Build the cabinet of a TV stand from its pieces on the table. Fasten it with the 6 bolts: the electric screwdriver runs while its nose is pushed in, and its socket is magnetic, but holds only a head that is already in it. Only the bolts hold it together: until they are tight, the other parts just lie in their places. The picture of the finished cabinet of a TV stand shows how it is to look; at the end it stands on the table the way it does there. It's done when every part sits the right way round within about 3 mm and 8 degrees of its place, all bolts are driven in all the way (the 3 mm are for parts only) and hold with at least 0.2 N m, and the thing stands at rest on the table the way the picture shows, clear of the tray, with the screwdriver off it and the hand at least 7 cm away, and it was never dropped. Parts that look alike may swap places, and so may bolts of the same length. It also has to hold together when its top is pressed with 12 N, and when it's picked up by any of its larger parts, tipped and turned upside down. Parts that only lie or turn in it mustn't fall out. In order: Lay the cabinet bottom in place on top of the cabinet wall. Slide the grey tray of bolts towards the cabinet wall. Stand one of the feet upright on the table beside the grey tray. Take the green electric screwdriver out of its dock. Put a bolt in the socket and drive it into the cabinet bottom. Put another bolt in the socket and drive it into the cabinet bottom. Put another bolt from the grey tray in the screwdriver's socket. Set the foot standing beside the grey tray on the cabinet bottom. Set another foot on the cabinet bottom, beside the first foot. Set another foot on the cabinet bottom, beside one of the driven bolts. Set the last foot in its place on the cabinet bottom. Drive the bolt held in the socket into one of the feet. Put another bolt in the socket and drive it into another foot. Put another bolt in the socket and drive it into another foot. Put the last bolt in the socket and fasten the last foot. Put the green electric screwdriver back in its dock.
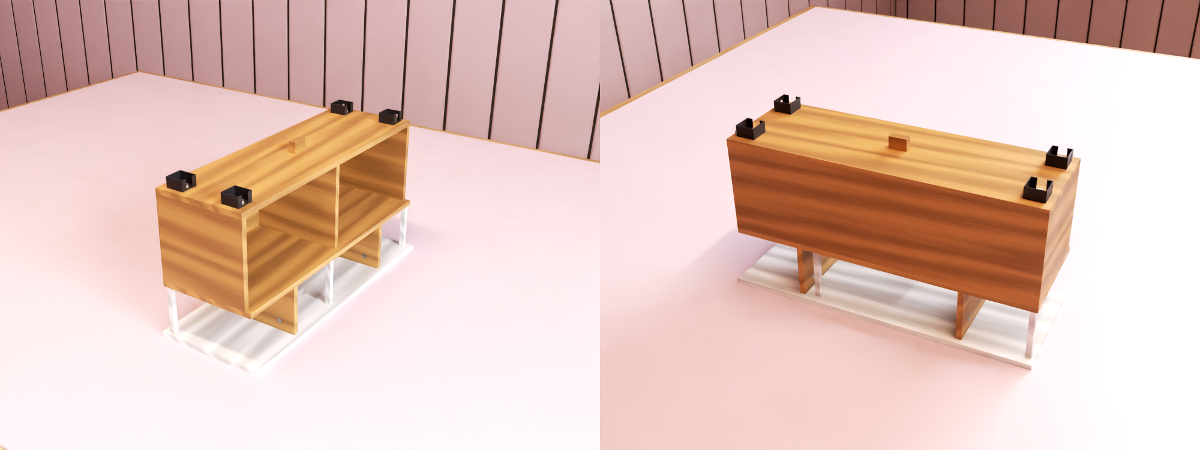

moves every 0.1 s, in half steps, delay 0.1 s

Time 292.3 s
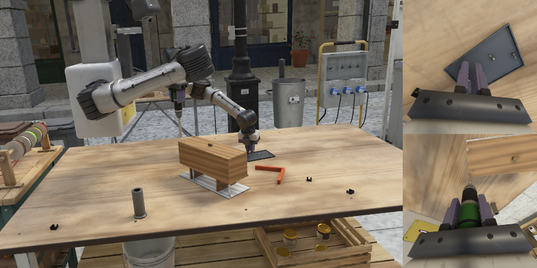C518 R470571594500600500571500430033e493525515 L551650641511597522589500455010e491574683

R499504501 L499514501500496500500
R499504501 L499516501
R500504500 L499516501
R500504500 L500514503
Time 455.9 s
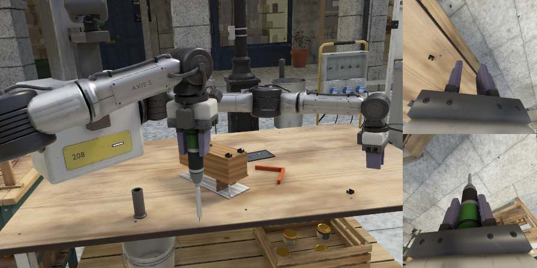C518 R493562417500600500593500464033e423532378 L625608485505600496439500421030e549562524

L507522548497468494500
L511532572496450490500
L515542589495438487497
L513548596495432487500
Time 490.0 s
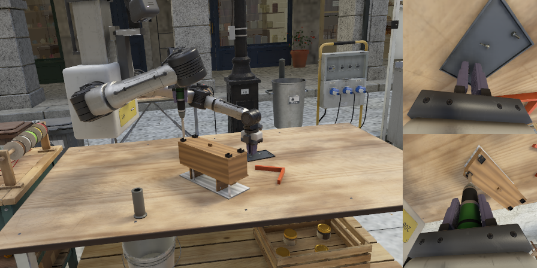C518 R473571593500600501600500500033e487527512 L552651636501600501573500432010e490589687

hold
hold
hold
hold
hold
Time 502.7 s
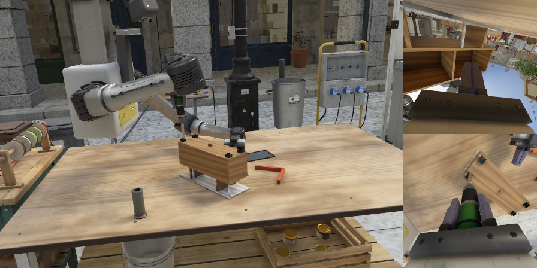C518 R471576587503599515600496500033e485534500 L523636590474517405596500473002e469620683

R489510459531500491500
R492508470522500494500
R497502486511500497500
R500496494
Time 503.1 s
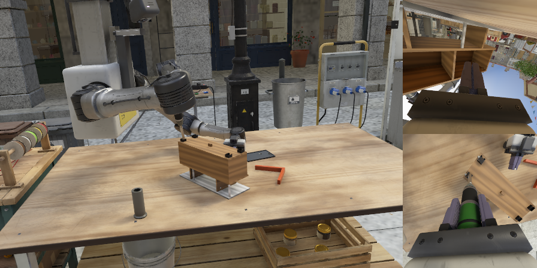C518 R469578579509592537600491499033e478542481 L523636590474517405596500473002e469621683

R500490497
R500484497
R498472496
R503462494
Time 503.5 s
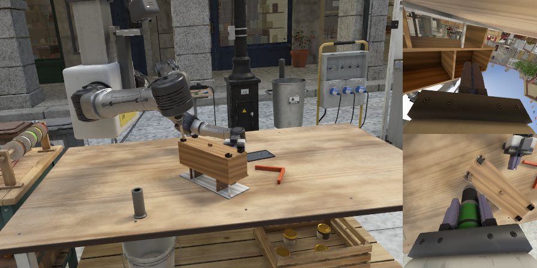C518 R469576578509592538600490499033e477542480 L523636590474517405596500473002e469621683

R520456497497504500500
R542456502492508503500
R574466513485512505500e515464534
R599480520480516506500
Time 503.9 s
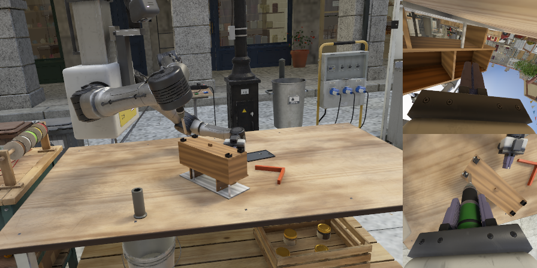C518 R473568577510593535600491496033e476537480 L523636590474517405596500473002e469621683

R611496526479520508500
R610506527479520508500
R608514529479520508500
R607520527480520509500
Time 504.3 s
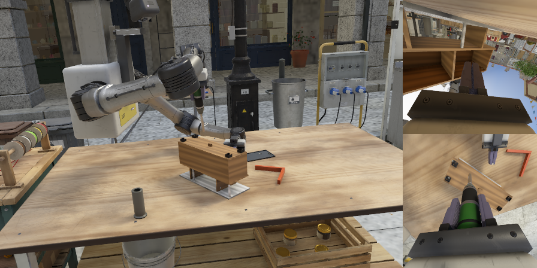C518 R494566582507598520599496485033e482533493 L523636590474517405596500473002e469620683

R607530527480520509500e530502579
R601542525483518509500
R578558520486514506500
R551570513490510504500
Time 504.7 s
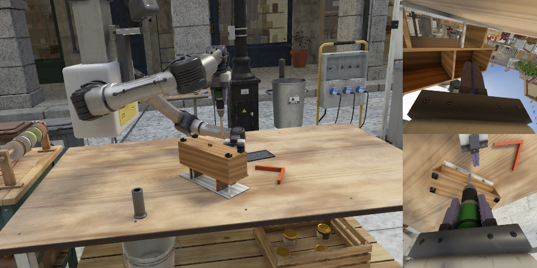C518 R516572588502600505596500472033e488534509 L523636590474517405596500473002e469620683

R524564507
R507550501
R500526500e500508500
hold
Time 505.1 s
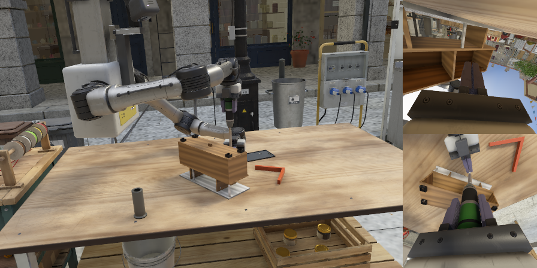C518 R523585590500600501595500467033e491541515 L523636590474517405596500473002e469620683

hold
hold
hold
hold
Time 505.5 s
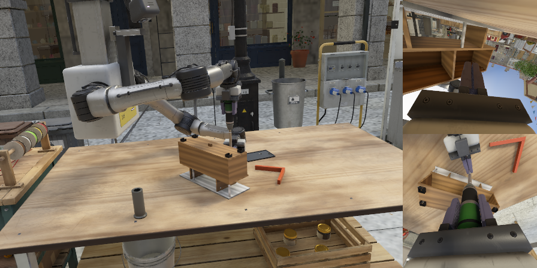C518 R523586590500600501595500468033e490540515 L523636590474517405596500473002e469621683

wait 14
R500506500
R500516500
R500518500
R501512499
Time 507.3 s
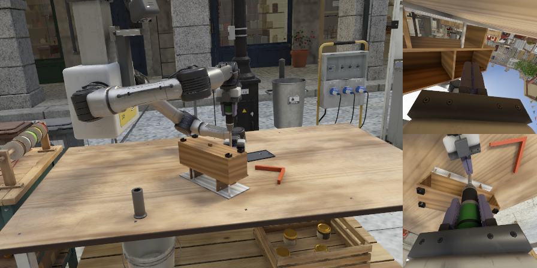C518 R523589590500600501595500468033e490541515 L523636590474517405596500473002e469621683

hold
R500502500
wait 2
L500498500
hold
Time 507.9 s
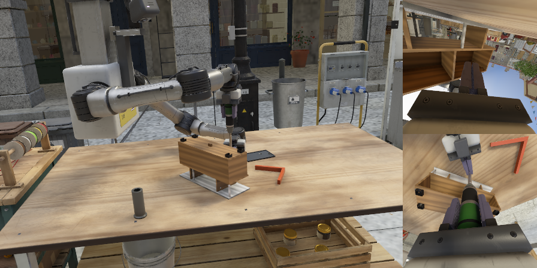C518 R523590590500600501595500468033e491543515 L523636590474518405596500473002e469621683

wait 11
R501500501500494500500
R500500500500478500500
R500500500500466500500
R500500500500462500500
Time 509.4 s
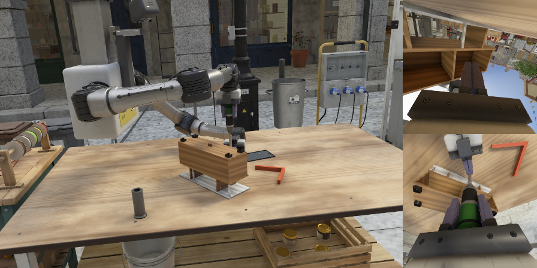C518 R523590590500600501597500477033e491543515 L523636590474518405596500473002e469621683

R500498500500462500500
R501498501500462500500
R501498501500468500500e501498501
hold
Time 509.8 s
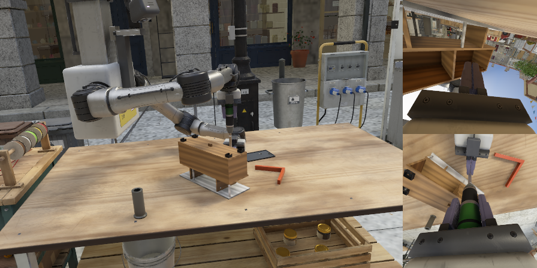C518 R523590590500600500600500504033e491544515 L523636590474517405596500474001e469621683

R500498500500496500500
hold
hold
hold
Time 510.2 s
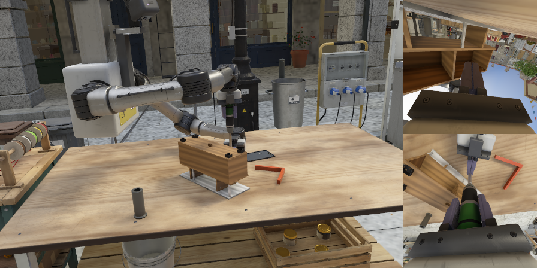C518 R523590590500600500600500509033e491544515 L523636590474517405596500473001e469620683

hold
hold
hold
hold
hold
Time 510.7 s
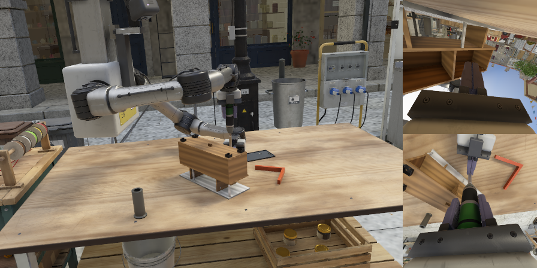C518 R523590591500600500600500508033e491544515 L523636590474517405596500473001e469620683

hold
hold
hold
hold
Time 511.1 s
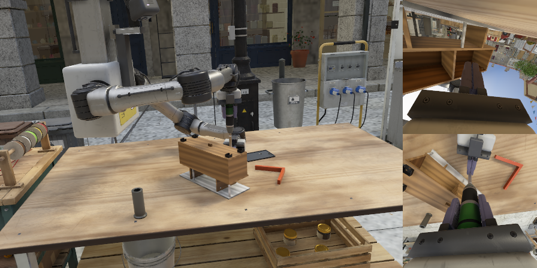C518 R523590591500600500600500508033e491544515 L523636590474517405596500473001e469620683

hold
hold
hold
hold
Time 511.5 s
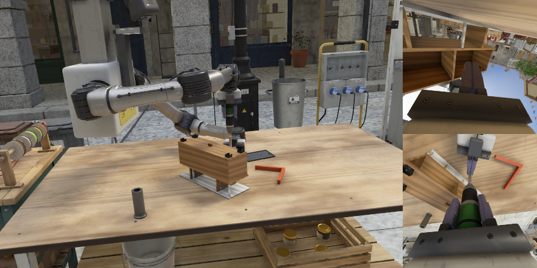C518 R523590591500600500600500508033e491544515 L523636590474517405596500473001e469620683

hold
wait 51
L500500500500500500515
L500500500500500500508
hold
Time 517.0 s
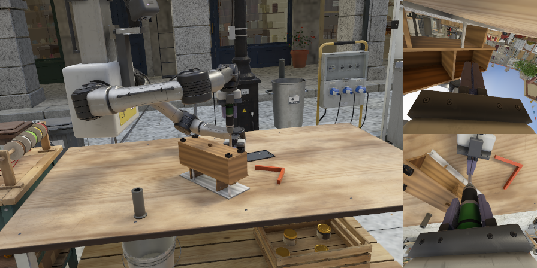C518 R523590591500600500600500508033e491544515 L523636590474517405596500473003e469620683

hold
R500496500 L503500503
R500482500 L506498514
R500464497 L511496529
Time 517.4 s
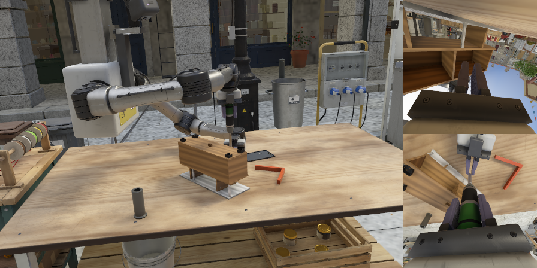C518 R522590591500600500600500508033e491544515 L523636590474517405596500473009e469620683

R500440489500504500500 L521494548508496497500
R500422477500512500500 L532496562520490494500
R498414453500526500500e479450461 L548502574542480491500
R497420428500536500500 L561510581561472489500
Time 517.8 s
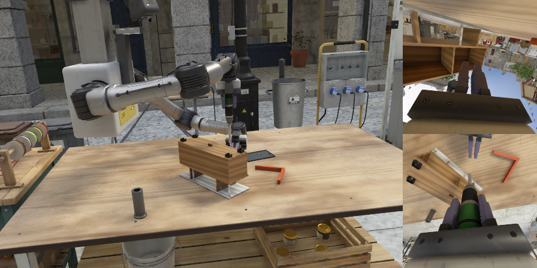C518 R522577587500600500600500502033e490538513 L528635601479527406598500478009e469616688

R494432411500544500500 L567514581571468490500
R491442403500550500500 L568516576573468493500
R489452398499554501500e457472420 L565516574574466498500
R489460396499554501500 L560514574575466503500
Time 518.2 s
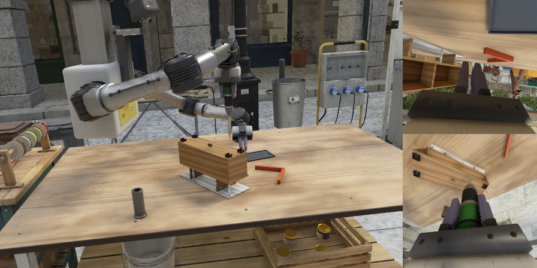C518 R521564569500600501595500470033e484531499 L541638618501571429600500501009e474602699

R488472394500556500500 L557514574575466508500
R488488394500556500500e450494419 L555514572574466513500
R491514408500550500500 L552516570573466517500
R493536432500538500500 L548518568573468520500
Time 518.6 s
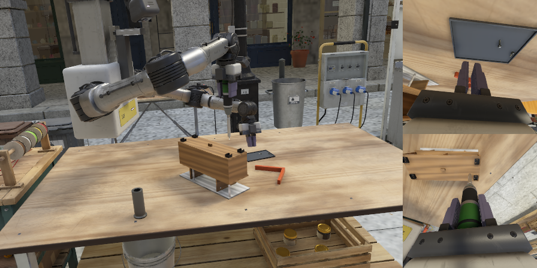C518 R519559547500600501576500435033e474528482 L553641634506597476597500526009e484590696

R496550463499520501500 L541524561563472521500
R498548487 L531528549550476520500
R499536499500502500500 L515534528531486513500
R500522500 L504534510
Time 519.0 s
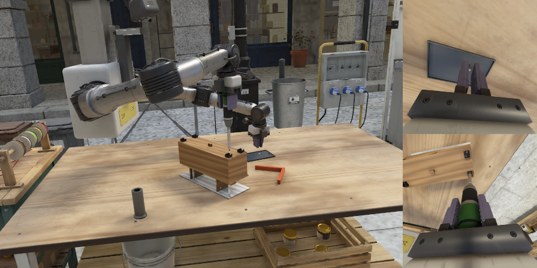C518 R518569540500600500567500426033e470532474 L560646647492598516590500544009e494585681

R499508499 L497526500
L499510499500500500500
L501500499
L501500499
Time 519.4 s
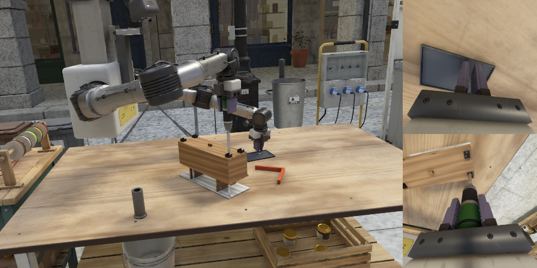C518 R518571540501600501566500425033e470534474 L560650647491598519589499545009e495587677

hold
hold
hold
hold
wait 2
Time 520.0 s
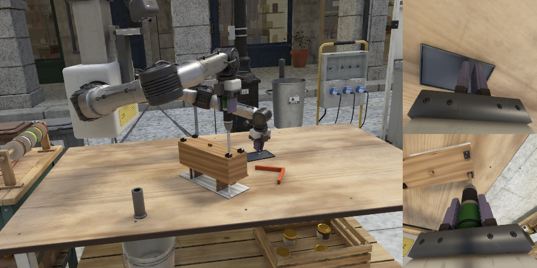C518 R518571540501600501566500425033e470534474 L560650647491598519589499545009e495587676

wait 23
R500502500 L499502499500494500500
R500504500 L497504497499486501500e503496497
R500506500 L497506497499480501500
Re497496500 L498504496500478500500
R500502500 L497510497500482500500
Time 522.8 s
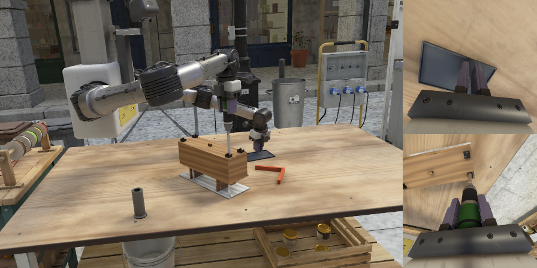C518 R518572540501600501566500425033e470534473 L560651647489598517585500552009e495587676

R500502500 L499516499500488500500
L500516500500492500500
L501512499
L501508499
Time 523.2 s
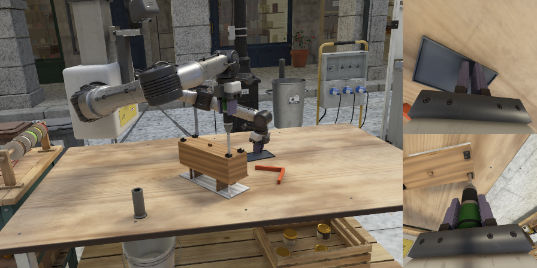C518 R518573540501600501566500425033e470534473 L559654646487598516580500561009e495589675

hold
hold
L499504499500500500491
hold
hold
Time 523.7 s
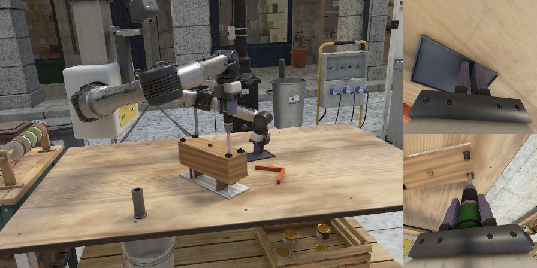C518 R518573540501600501566500425033e470534473 L560654646487598516579500561009e495589674

hold
hold
hold
hold
hold
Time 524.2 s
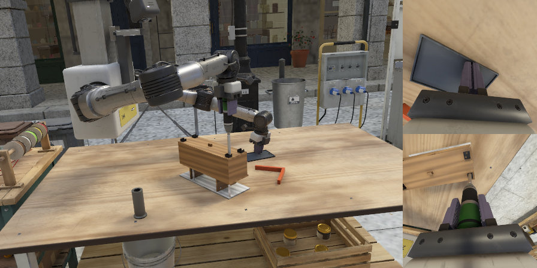C518 R518573540501600501566500425033e470534473 L560654646488598516579500561002e495589674

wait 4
L499502499
R501502499 L499492499500504500500
R500504497 L503484497500510500500
R499504499 L511486494500520500500
L518494490500530500500
R501500499 L522498485500534500500
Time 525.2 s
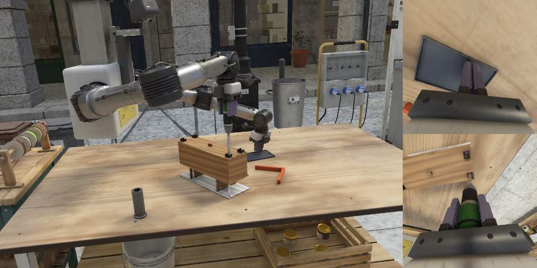C518 R518574540501600501566500425033e470535473 L560652646489598517584500555002e495588674

R503500500 L521500487500532500500
R501500501 L515506490500524500500
R499502501 L508512497501516499500
R499504499 L503512500
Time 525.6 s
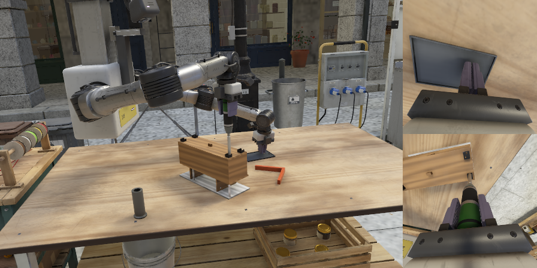C518 R518574540500600501566500425033e470535473 L565653643492598519593500535002e497587669

L500510500500502500515
R500508500 L499504499500500500507
R499510501
R497510500
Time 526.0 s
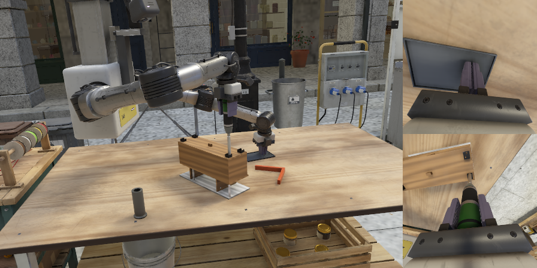C518 R518574540501600501566500425033e470535473 L565654643493598520595500532002e497588668

R497510497
R499510499
R500510500 L500502500497500500500
R499508501 L500502500489500497500
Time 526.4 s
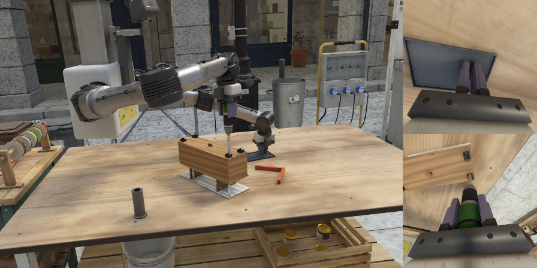C518 R518575539501600501566500425033e470535473 L565654643494598520595500532007e497588668

R497508500 L500504500479500493500e489500534
R499508499 L499504501476500491500
R501510499 L499504501477500492500
R500510500 L499506499
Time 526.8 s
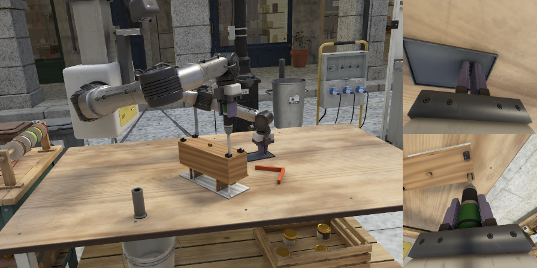C518 R518575540501600501566500425033e470535473 L565655643498600508595500532007e495588674

R499508501 L499504499494500500500
R497508500 L499504499
R497508497
R499510499
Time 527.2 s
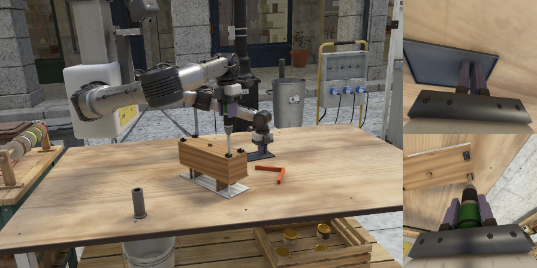C518 R518575540501600500566500425033e470535473 L565655643499600501595500532007e494589676

R500510500
R499508501
R497508500
hold
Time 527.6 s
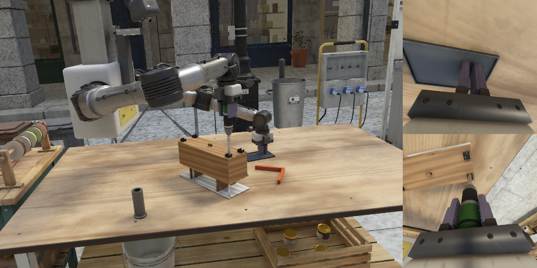C518 R518575540501600501566500425033e470535473 L565655643499600501595500532007e494589676

R499510499
hold
hold
hold
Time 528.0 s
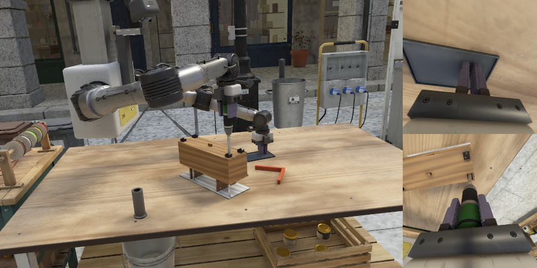C518 R518576540501600501566500425033e470535473 L565655643499600501595500532007e494589676

hold
hold
hold
hold
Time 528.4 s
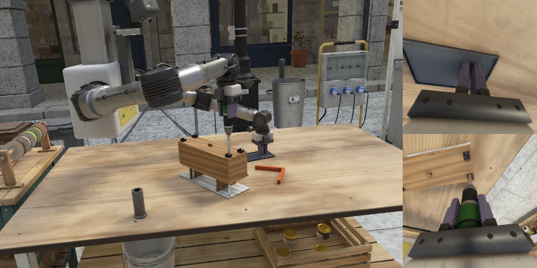C518 R518576540501600501566500425033e470535473 L565655643499600501595500532007e494589676

R499510499
hold
hold
hold
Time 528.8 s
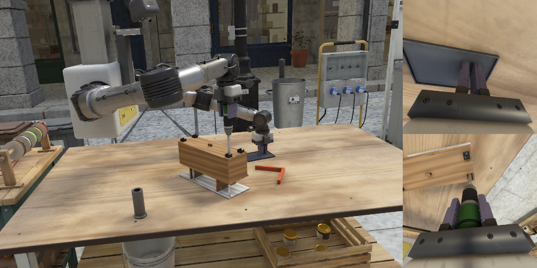C518 R518576540501600501566500425033e470536473 L565655643499600501595500532007e494589676

hold
R499510501
hold
hold
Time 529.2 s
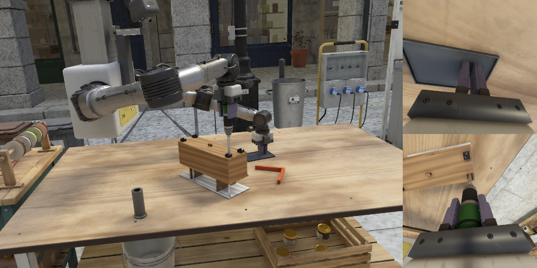C518 R518576540501600501566500425033e470536473 L565655643499600501595500532007e494589676

hold
hold
L499504499500500500493
hold
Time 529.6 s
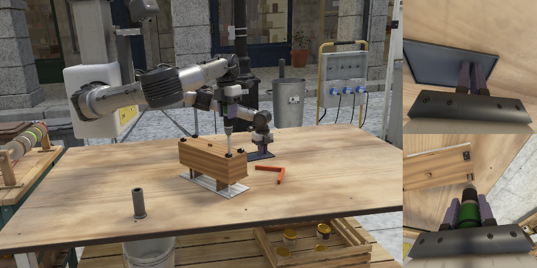C518 R518576540501600500566500425033e470536473 L565655643499600501595500532007e494589676

R499508499
hold
hold
hold
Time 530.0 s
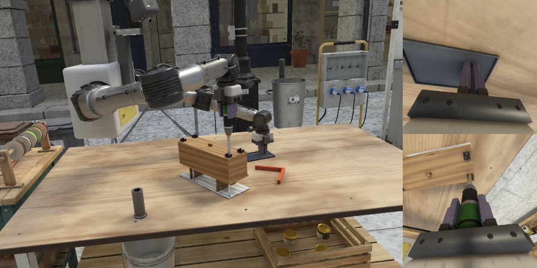C518 R518576540501600501567500425033e470536473 L566655642500600501595500532003e494589677

hold
hold
hold
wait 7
R499506499 L496492502
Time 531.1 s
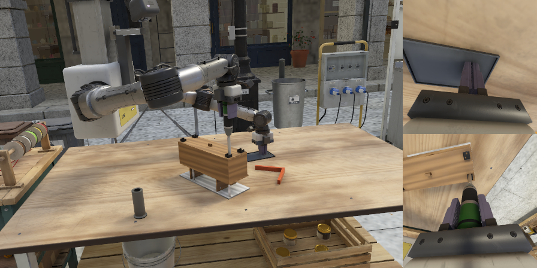C518 R518576540501600501566500425033e470536473 L566655642500600501595500532002e494589676

R500500500 L497474500
R500498500 L497446497499500499500
R500498500 L494424492493500499500
R496500496503500497500 L475426471476504493500
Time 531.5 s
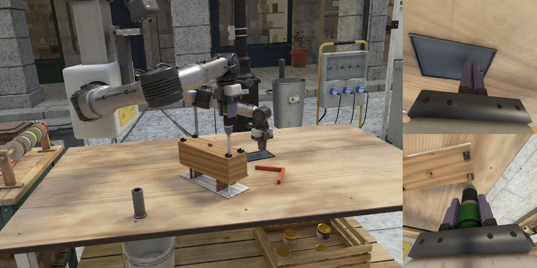C518 R518575540501600501566500425033e470535473 L565648642500600500595500532002e494587679

R488500489507500493500 L449438443456506488500e465500577
R478502479514500486500 L426458424442510483500
R471504472521500478500 L416472414432510482500
R467508465524500475500 L413486411426510482500
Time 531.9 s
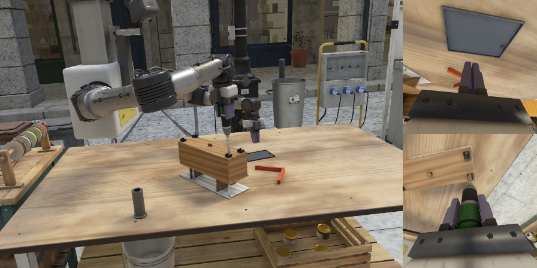C518 R515576537508599508567501425033e466537468 L554636630510595469596499527002e487587693

R465510464525500474500 L412492413425510483500
R470510471522500477500 L410496417425512486500
R475508476515500481500 L410498417425512486500e430572521
R486502486508500489500 L411500420426510487500
